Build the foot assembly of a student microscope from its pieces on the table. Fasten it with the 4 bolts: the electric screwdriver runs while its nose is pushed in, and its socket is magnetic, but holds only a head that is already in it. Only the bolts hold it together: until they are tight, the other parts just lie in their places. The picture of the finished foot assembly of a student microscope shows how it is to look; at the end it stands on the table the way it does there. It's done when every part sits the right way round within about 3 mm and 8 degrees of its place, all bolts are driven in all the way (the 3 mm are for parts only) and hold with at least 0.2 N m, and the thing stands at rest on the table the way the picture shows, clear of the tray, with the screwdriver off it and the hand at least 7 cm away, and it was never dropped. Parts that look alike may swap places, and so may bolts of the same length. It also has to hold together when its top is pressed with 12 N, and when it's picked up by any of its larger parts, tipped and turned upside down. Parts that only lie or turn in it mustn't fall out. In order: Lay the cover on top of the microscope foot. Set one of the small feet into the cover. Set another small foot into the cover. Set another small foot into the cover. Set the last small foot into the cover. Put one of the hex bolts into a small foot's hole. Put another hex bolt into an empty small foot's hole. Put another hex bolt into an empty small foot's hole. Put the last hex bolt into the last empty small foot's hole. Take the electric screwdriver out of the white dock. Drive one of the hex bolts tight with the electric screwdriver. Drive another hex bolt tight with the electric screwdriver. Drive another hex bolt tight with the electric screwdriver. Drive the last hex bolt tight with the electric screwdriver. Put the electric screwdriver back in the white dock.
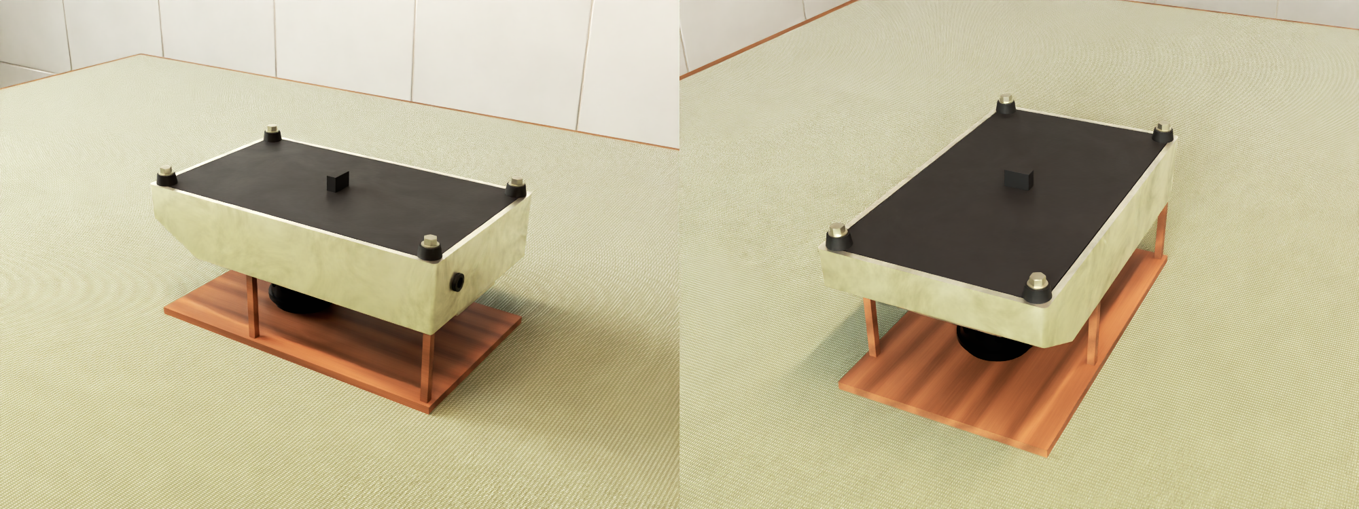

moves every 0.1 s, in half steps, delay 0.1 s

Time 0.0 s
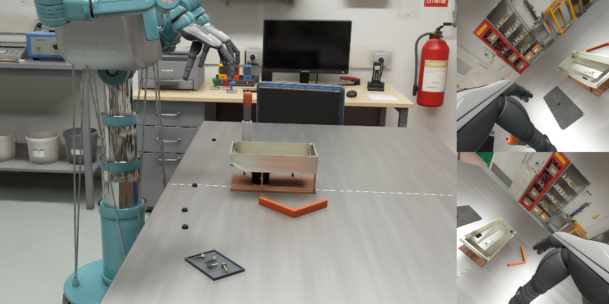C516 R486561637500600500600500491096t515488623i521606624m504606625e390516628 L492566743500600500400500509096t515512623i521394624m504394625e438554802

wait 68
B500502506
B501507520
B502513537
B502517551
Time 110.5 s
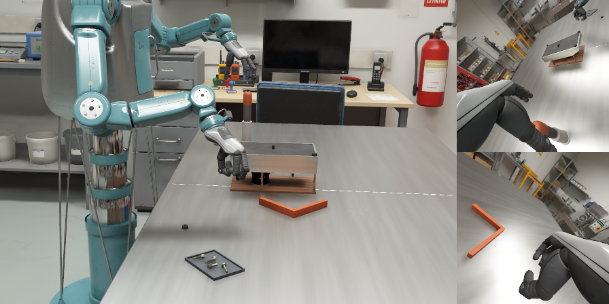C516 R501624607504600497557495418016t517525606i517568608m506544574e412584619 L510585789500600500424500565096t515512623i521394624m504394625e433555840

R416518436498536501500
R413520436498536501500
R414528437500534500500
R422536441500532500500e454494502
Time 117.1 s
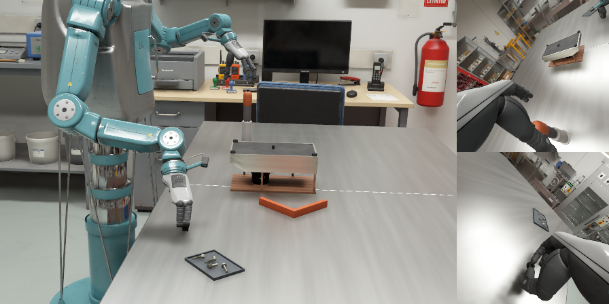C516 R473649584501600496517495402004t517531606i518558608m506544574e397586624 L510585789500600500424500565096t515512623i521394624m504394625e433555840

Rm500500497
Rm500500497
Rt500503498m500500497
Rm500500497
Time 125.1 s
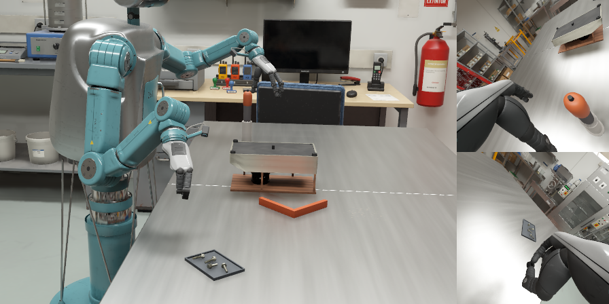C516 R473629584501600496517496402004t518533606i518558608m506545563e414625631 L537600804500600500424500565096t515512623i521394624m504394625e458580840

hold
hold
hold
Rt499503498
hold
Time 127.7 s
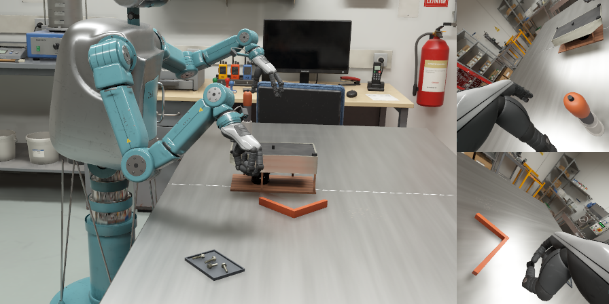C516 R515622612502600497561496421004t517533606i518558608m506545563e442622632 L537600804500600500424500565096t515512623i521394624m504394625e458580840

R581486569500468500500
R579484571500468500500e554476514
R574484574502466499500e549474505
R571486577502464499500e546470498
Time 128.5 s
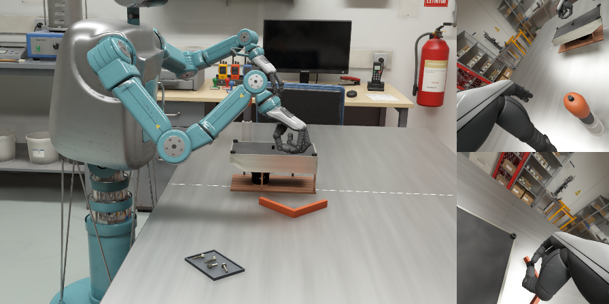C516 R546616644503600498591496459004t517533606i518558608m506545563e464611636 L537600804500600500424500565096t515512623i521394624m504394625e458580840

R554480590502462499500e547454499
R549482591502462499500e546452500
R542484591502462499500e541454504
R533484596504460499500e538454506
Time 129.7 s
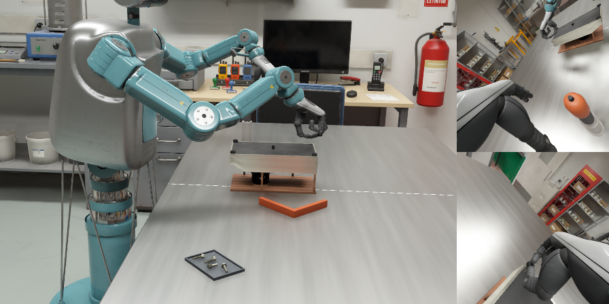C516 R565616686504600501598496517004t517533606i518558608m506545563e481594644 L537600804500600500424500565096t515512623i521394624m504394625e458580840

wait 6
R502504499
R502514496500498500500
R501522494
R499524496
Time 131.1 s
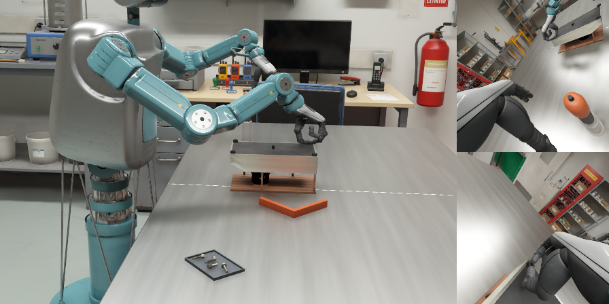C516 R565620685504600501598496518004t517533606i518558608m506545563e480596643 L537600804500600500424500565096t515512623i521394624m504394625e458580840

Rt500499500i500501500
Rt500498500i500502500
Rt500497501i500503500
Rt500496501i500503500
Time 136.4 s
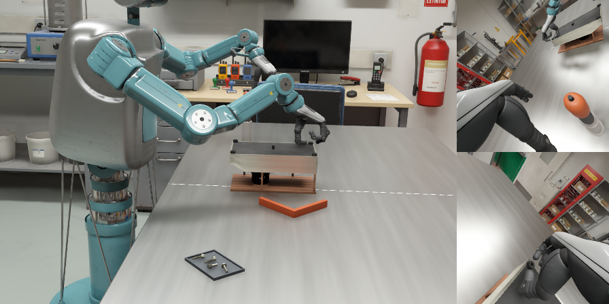C516 R565621685504600501598496518015t517526606i517568607m506544574e480596643 L537600804500600500424500565096t515512623i521394624m504394625e458580840

R494452489500502500500
R485440467500506500500t500501500i500499500
R469452436501512502500t500504499i500496499m500500498e490492444
R457464414501516502500t500507498i501494498m500500497
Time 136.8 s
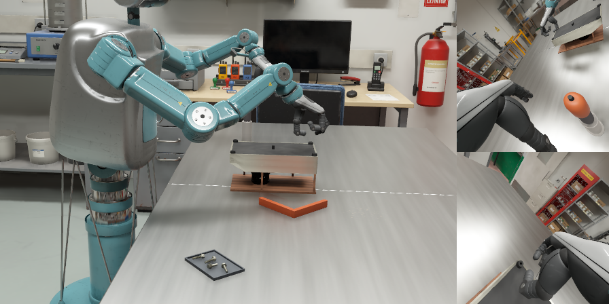C516 R562612680505600501599495515015t517526606i517568607m506544574e481594640 L537600804500600500424500565096t515512623i521394624m504394625e458580840

R454470407501516502500t500509497i501492497m500500497
R454474407501516502500t501505498i501495498m500500497
R456480406500518503500t500495502i500503502m500500503
R454484404500518503500t500495503i499505503m500500502
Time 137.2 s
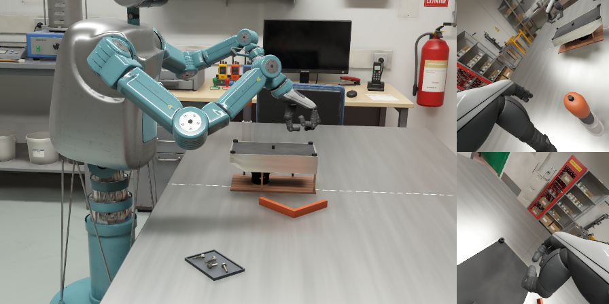C516 R553605661505600502600495503003t518534604i518560605m506544570e475595626 L537600804500600500424500565096t515512623i521394624m504394625e458580840

R450486402501518502500i499504502
R449488400501516502500m500500501
R452490398501516502500
R455492398501518502500t500501499i500499500
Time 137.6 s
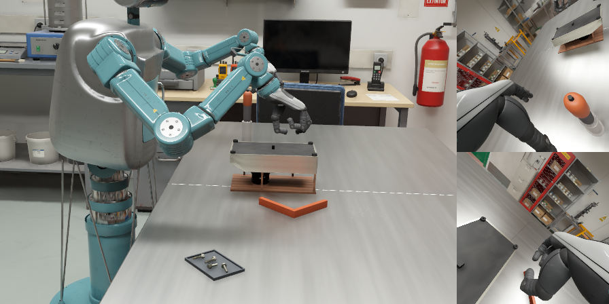C516 R543603641504600502599496491010t518529607i518565607m506543573e465596614 L537600804500600500424500565096t515512623i521394624m504394625e458580840

R455494401500518503500i500500501
R453496402500518503500t500502499i500499500
R453498402501516502500t500504499i500496499m500500499e437486447
R453498402501516502500t500507498i501493497m500500497
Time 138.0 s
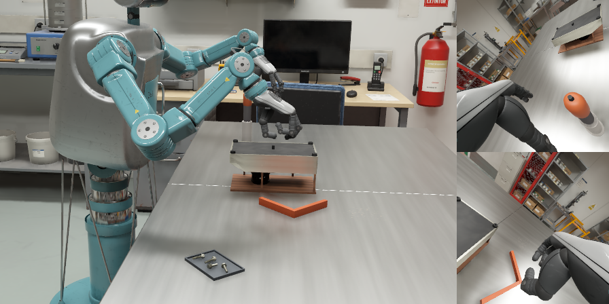C516 R533601620504600502597497478009t518530606i518565608m506543574e454595603 L537600804500600500424500565096t515512623i521394624m504394625e458580840

R453500402501518502500t501510497i502491496
R453502402501518502500t501507497i501494497m500500497
R450504402501518502500t500495502i499503502m500500503
R450506402500518500500t500493503m500500502
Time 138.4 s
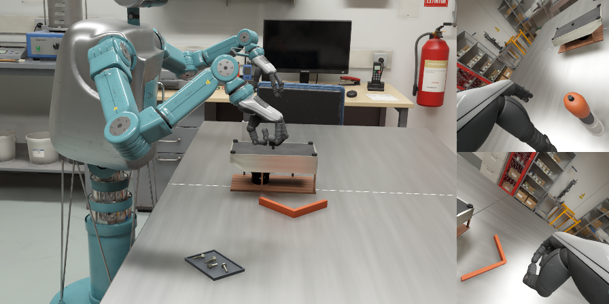C516 R523601600503600503594498466000t518539603i519556604m507543570e440593593 L537600804500600500424500565096t515512623i521394624m504394625e458580840

R453508402500518500500t499494503
R456510403501516502500m500500502
R456512403500516503500
R454518404498518501500t500501500i500499500m500500501
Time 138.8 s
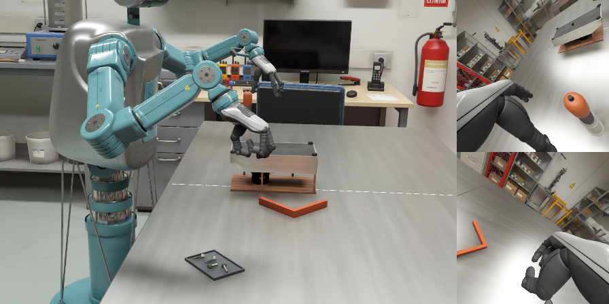C516 R513603579504600504589499455005t518533606i518562607m507543574e427590589 L537600804500600500424500565096t515512623i521394624m504394625e458580840

R453524402500518500500
R453530402500518500500
R454534407501516502500
R455542411501516502500
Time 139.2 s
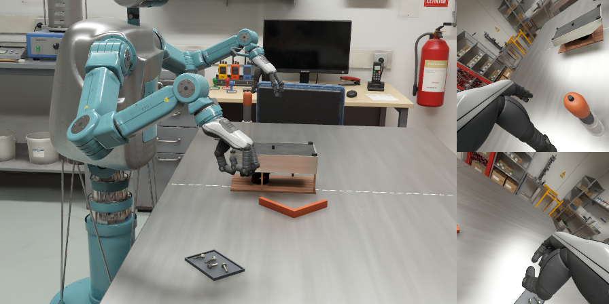C516 R503608559504600504583499444004t518534606i518561607m507543574e419591589 L537600804500600500424500565096t515512623i521394624m504394625e458580840

R457550414498516501500
R460556415498516501500t500499500
R463556415500514500500
R464562420500514500500
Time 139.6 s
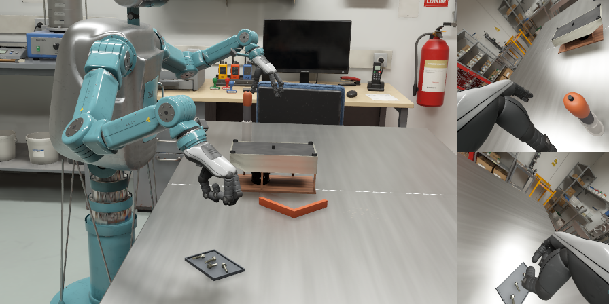C516 R494619541504600504576500435004t518533606i518561607m507543574e416593590 L537600804500600500424500565096t515512623i521394624m504394625e458580840

R467568427500514500500
R478570449498512501500
R495566476
R504548495
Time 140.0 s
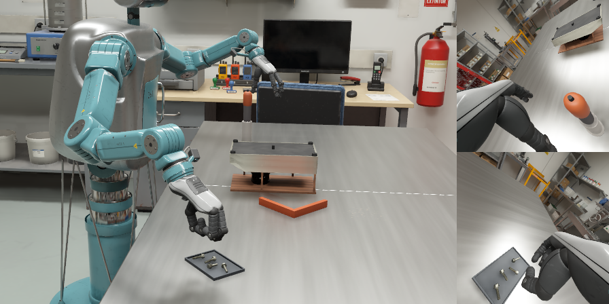C516 R488633528504600505571501429005t518533606i518561607m507543574e417594591 L537600804500600500424500565096t515512623i521394624m504394625e458580840

hold
hold
R500500500
hold
hold
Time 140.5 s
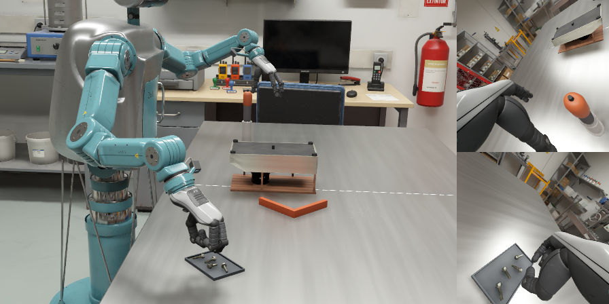C516 R489637528504600504570500429005t518533606i518561607m507543574e418596592 L537600804500600500424500565096t515512623i521394624m504394625e458580840

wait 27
R504512505500498500500t500501500
R511530512500494500500t501506498i501495498m500500499
R514538512500492500500t501511495i502490495m500500497
R512536509500494500500t502517491i503485491
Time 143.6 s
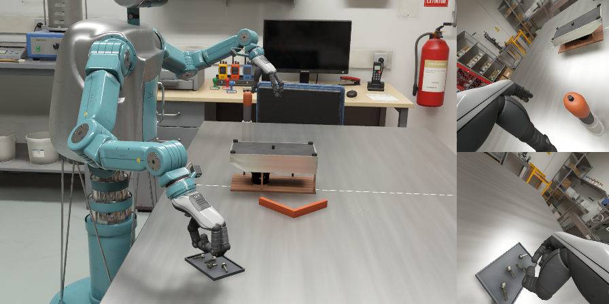C516 R490641529504600504572500431000t518535605i518559607m507543574e418597593 L537600804500600500424500565096t515512623i521394624m504394625e458580840

R505530504t502517490i503485491m500500497
R501526502t502512493i502490495m500500497
R498518497t501511494i501490496m500500497
R492510493500498500500t501509495i501491496
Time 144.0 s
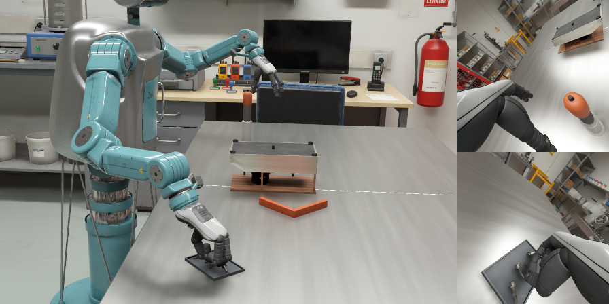C516 R491647530503600504574500432000t518542603i519553604m507543570e420599594 L537600804500600500424500565096t515512623i521394624m504394625e458580840

R491504492t501507496i501493497
R496508495t500500499i500499500m500500502
R499510498t499493502i498505502m500500505
Rt499491503i498508503m500500503
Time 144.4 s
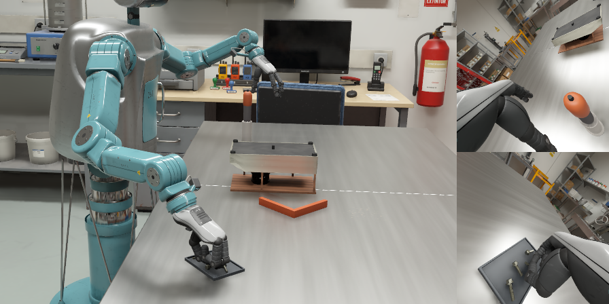C516 R491647528504600504574500433000t518541604i520553605m507543569e420598594 L537600804500600500424500565096t515512623i521394624m504394625e458580840

Rt499491503m499501504
Rt499491504i499504501
Rt499492504
Rt500498501m500500501
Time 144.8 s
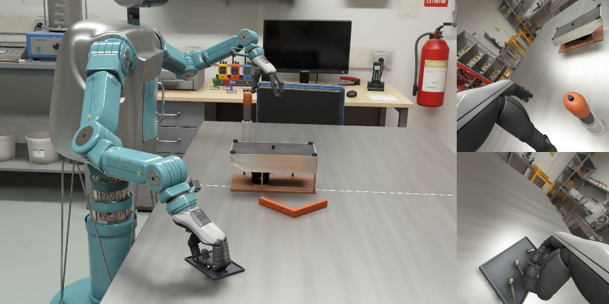C516 R490648529503600504574500433005t518532606i518560607m506544574e420599594 L537600804500600500424500565096t515512623i521394624m504394625e458580840

Rt500501500
Rt500503500i500498500
Rt500501500i500499500
Rt500503499i500497499m500500498
Rt501505498i501495498m500500497
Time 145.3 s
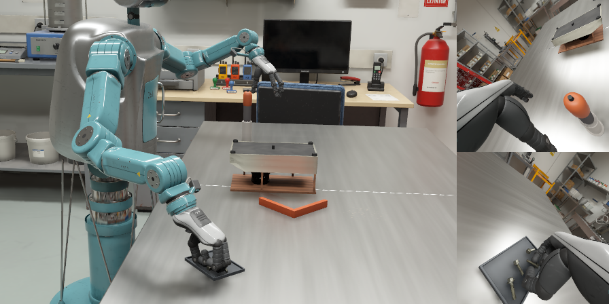C516 R490648529503600504574500433003t517533606i518559608m506544574e420599594 L537600804500600500424500565096t515512623i521394624m504394625e458580840

Ri501495498m500500497
Rt501504498i501496498m500500497
Rt500503499i500497499m500500497
Rm500500497
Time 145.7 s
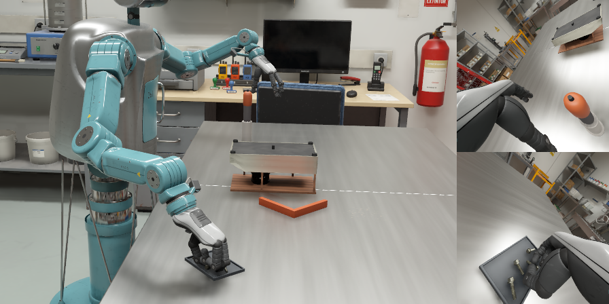C516 R490648529503600504574500433000t518538605i519555606m506543571e420599594 L537600804500600500424500565096t515512623i521394624m504394625e458580840

Ri500497500m500500497
Rt500502499m500500497
Rt500503499i501496499m500500497
Ri501497499m500500497
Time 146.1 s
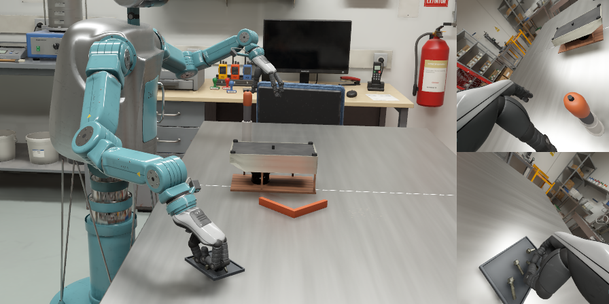C516 R490648529503600504574500433000t518539605i519554606m506544567e420599594 L537600804500600500424500565096t515512623i521394624m504394625e458580840

Rt500501500i500498499
Rt500503499i500497498m500501498
R498502501
Rt500504499i501496498
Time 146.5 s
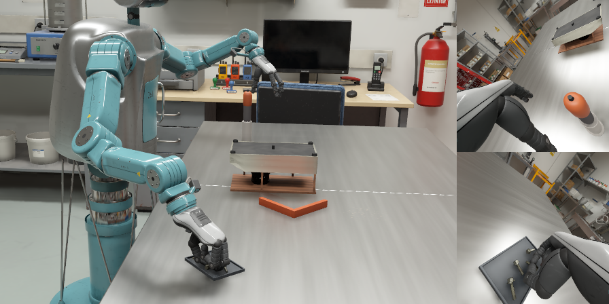C516 R490648529503600504574500433000t518539605i519554607m506544564e420599594 L537600804500600500424500565096t515512623i521394624m504394625e458580840

Rm500501499
hold
hold
hold
hold
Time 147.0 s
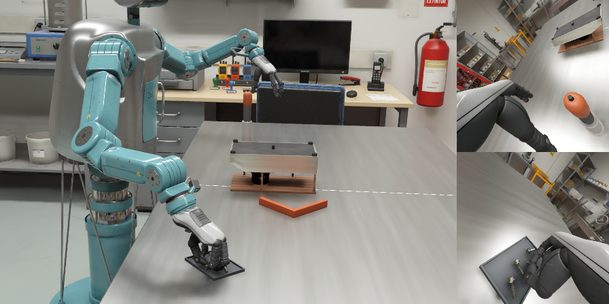C516 R490648529503600504574500433000t518539605i519554607m506545563e420599594 L537600804500600500424500565096t515512623i521394624m504394625e458580840

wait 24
Ri501495497
hold
hold
hold
hold
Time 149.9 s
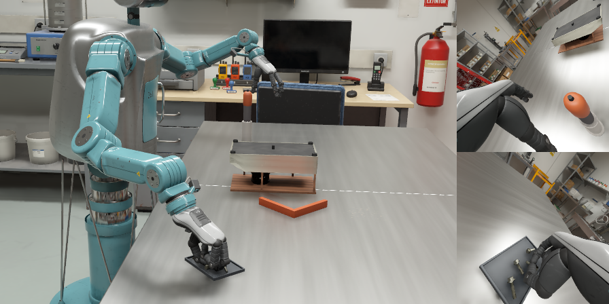C516 R490648529503600504574500433000t518539605i520554607m506545563e420599594 L537600804500600500424500565096t515512623i521394624m504394625e458580840

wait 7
R500496500
R500488500
R500474500t501503499
R500462500
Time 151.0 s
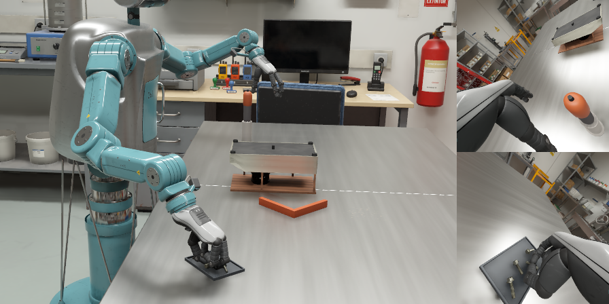C516 R490647529503600504574500433000t518539605i520554607m506545563e420598594 L537600804500600500424500565096t515512623i521394624m504394625e458580840

R500454497
R502452499
R502466499
R500484500
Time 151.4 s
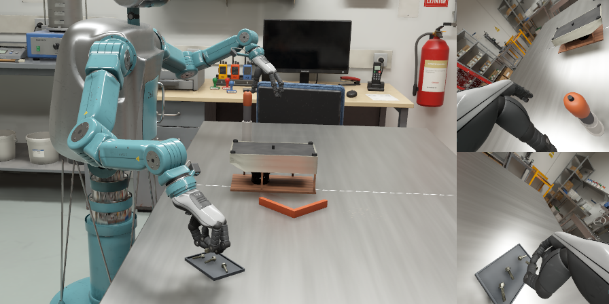C516 R490638529503600504574500433000t518539605i520554607m506545563e418596592 L537600804500600500424500565096t515512623i521394624m504394625e458580840

hold
hold
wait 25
R500494503499498498500
R502478516497490500500
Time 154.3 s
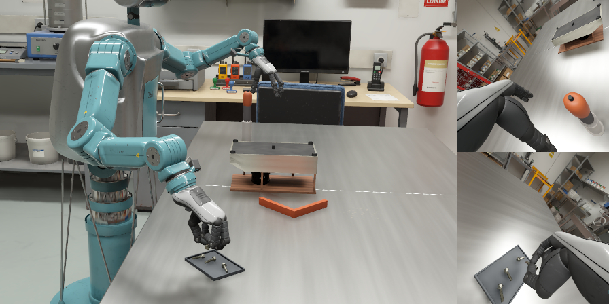C516 R490637529504600504574500433000t518539605i520554607m506545563e418595592 L537600804500600500424500565096t515512623i521394624m504394625e458580840

R503458530494478499500
R504442542492470499500
R505434549490466500500
R506432554490464500500
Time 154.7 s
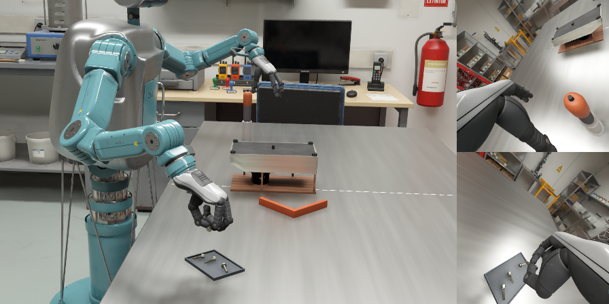C516 R491627535504600499584496446000t518539605i520554607m506545563e414595592 L537600804500600500424500565096t515512623i521394624m504394625e458580840

R506434554490462497500
R503438553490462497500
R502442552490462497500
R503448553490464497500
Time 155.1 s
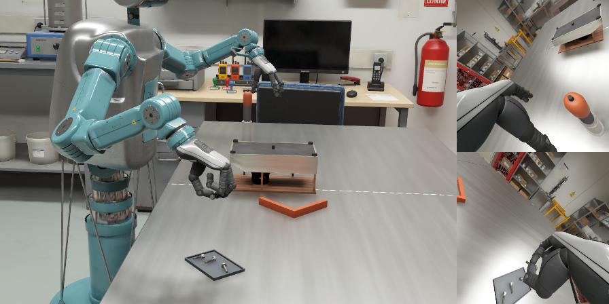C516 R492614546506600493595492470000t518539605i520553607m506545563e410593591 L537600804500600500424500565096t515512623i521394624m504394625e458580840

R504452552492464496500
R506456554492462496500
R503458553492462496500
R502464552492464496500
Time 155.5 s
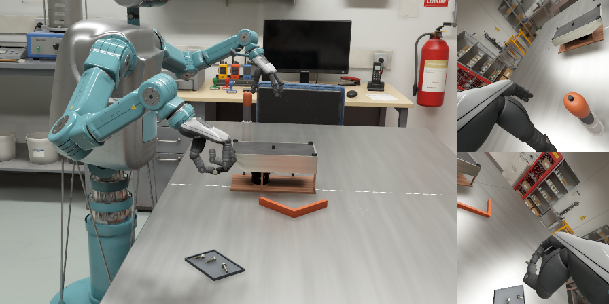C516 R493604557512599488599488497000t519539605i520553607m506545563e408592591 L537600804500600500424500565096t515512623i521394624m504394625e458580840

R503468550491464494500
R503472550492464493500
R503476550492464493500
R504480552492462493500
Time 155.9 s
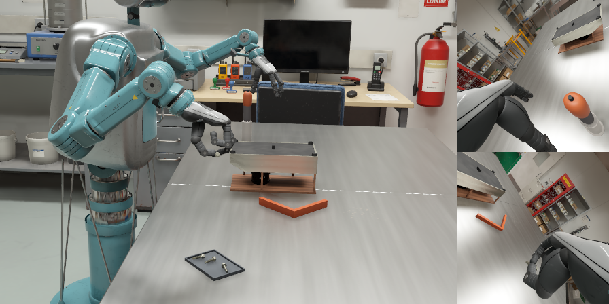C516 R494597568519597485596484524000t519539605i520553607m506545563e407592590 L537600804500600500424500565096t515512623i521394624m504394625e458580840

R504482552492462493500
R504486552492464493500
R504490552494464492500
R504492552494464492500
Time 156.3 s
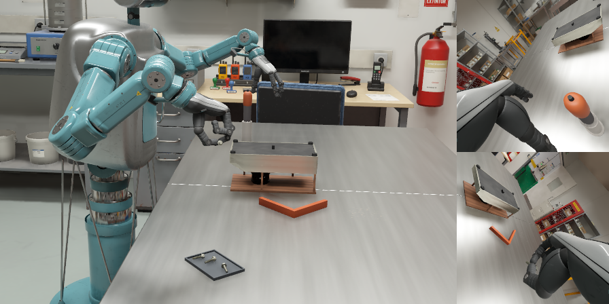C516 R495594579528595485585482549000t519539605i520553607m506545563e408592590 L537600804500600500424500565096t515512623i521394624m504394625e458580840

R504492552494464492500
R504496552494464492500
R503498553494462492500
R503498550493462490500
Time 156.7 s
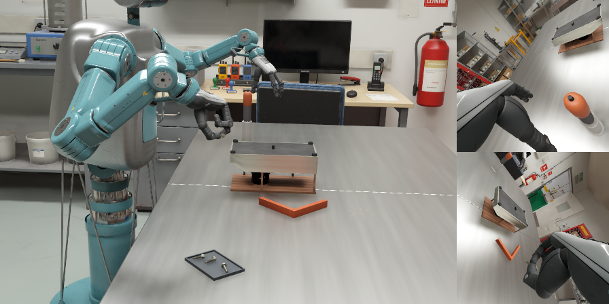C516 R497592590537592489569481570000t519539605i520553607m506545563e409593591 L537600804500600500424500565096t515512623i521394624m504394625e458580840

R502498549493464490500
R502500546494464492500
R504502548494464492500
R506502548494464492500
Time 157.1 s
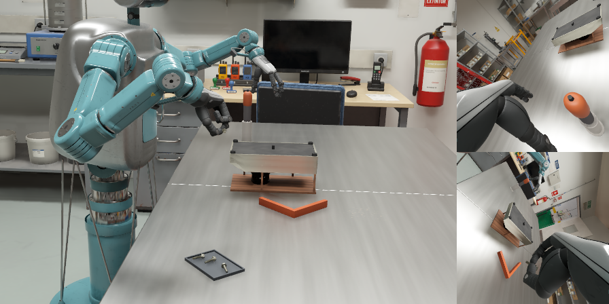C516 R498592600545589495546482587000t519539605i520553607m506545563e411594591 L537600804500600500424500565096t515512623i521394624m504394625e458580840

R505502549494464489500
R505504549494462489500
R504506552496462491500
R506506551496464491500
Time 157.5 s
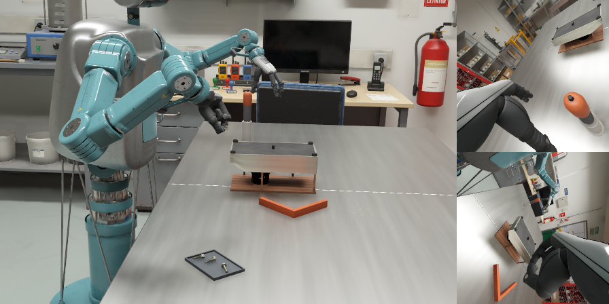C516 R499593611551586504520484596000t519539605i520553607m506545563e414594591 L537600804500600500424500565096t515512623i521394624m504394625e458580840

R505506549496464491500
R506506548496464491500
R506506548497464490500
R506510548497464490500
